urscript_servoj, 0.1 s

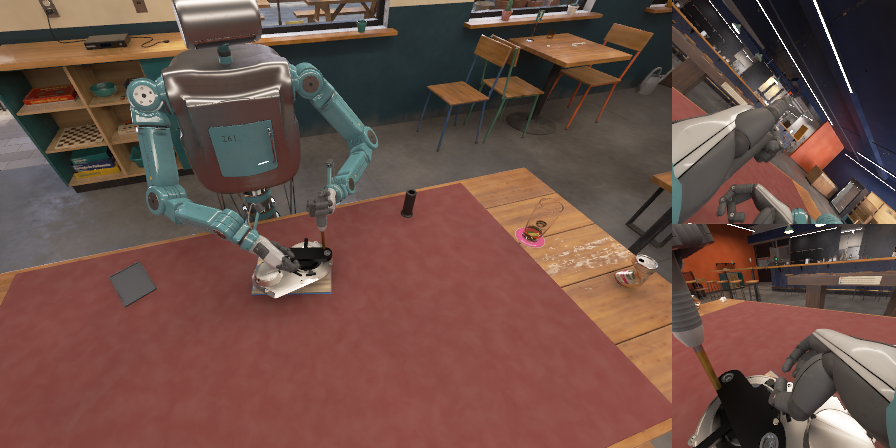R joints 36 9 -44 87 38 -47 44, 515 78 108, -13 69 -71, 98 20 2, 4, tips 18 33 106, 18 61 108, 7 43 74. L joints 15 42 -31 113 15 10 113, 482 108 285, 18 -97 16, -96 -20 -18, 0, tips 66 -94 80, 22 -37 71, 5 -38 72. Torso joints 312. Base. Camera 1105 17 850, -67 21 -71, 29 96 1
servoj([0.6353, 0.1611, -0.7609, 1.5232, 0.6719, -0.8234, 0.7599]) # right
rq_move(245) # right
set_thumb([0.018, 0.033, 0.106]) # right
set_index([0.018, 0.061, 0.108]) # right
set_middle([0.007, 0.043, 0.074]) # right
servoj([0.2551, 0.7342, -0.5417, 1.9728, 0.2585, 0.1698, 1.9703]) # left
rq_move(255) # left
set_thumb([0.066, -0.094, 0.080]) # left
set_index([0.022, -0.037, 0.071]) # left
set_middle([0.005, -0.038, 0.072]) # left
set_torso([0.312])
set_base([0.000, 0.000, 0.0000])

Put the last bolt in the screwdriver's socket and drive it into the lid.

servoj([0.6365, 0.1601, -0.7611, 1.5211, 0.6721, -0.8234, 0.7597]) # right
set_thumb([0.017, 0.033, 0.106]) # right
set_index([0.018, 0.061, 0.107]) # right
set_middle([0.006, 0.043, 0.075]) # right
servoj([0.2560, 0.7358, -0.5505, 1.9568, 0.2611, 0.1875, 1.9757]) # left
set_thumb([0.064, -0.096, 0.080]) # left
set_index([0.022, -0.039, 0.064]) # left
set_middle([0.005, -0.041, 0.066]) # left
